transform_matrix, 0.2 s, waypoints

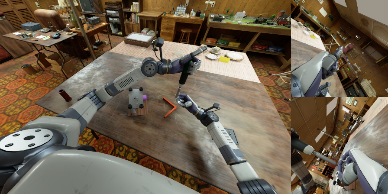R 543 11 185, -36 91 20, 93 37 0, 0, tips 18 41 105, 19 54 108, 6 45 63, -10 43 57, -22 42 51. L 529 -60 418, -26 -97 -4, -96 26 -4, 0, tips 65 -95 79, 22 -35 63, 5 -32 65, -11 -31 65, -28 -42 73. Base. Head 22 49. Camera 122 29 649, 60 24 -76, 37 -93 0
right matrix: 0.076 0.929 -0.363 0.543 -0.188 0.371 0.909 0.011 0.979 0.000 0.203 0.185; gripper: 0.000; thumb: 0.018 0.041 0.105; index: 0.019 0.054 0.108; middle: 0.006 0.045 0.063; ring: -0.010 0.043 0.057; little: -0.022 0.042 0.051
left matrix: -0.051 -0.965 -0.259 0.529 -0.024 0.260 -0.965 -0.060 0.998 -0.043 -0.036 0.418; gripper: 0.000; thumb: 0.065 -0.095 0.079; index: 0.022 -0.035 0.063; middle: 0.005 -0.032 0.065; ring: -0.011 -0.031 0.065; little: -0.028 -0.042 0.073
base: 0.000 0.000 0.000
head: 0.384 0.862

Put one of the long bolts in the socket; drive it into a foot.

right matrix: 0.072 0.929 -0.364 0.545 -0.188 0.371 0.909 0.012 0.979 0.002 0.202 0.193; thumb: 0.020 0.057 0.095; index: 0.022 0.039 0.096; ring: -0.011 0.043 0.057; little: -0.022 0.041 0.052
left matrix: -0.034 -0.965 -0.260 0.529 -0.027 0.261 -0.965 -0.061 0.999 -0.026 -0.035 0.416; thumb: 0.064 -0.096 0.080; index: 0.022 -0.039 0.059; middle: 0.005 -0.037 0.059; ring: -0.012 -0.034 0.060; little: -0.029 -0.042 0.072
head: 0.382 0.862
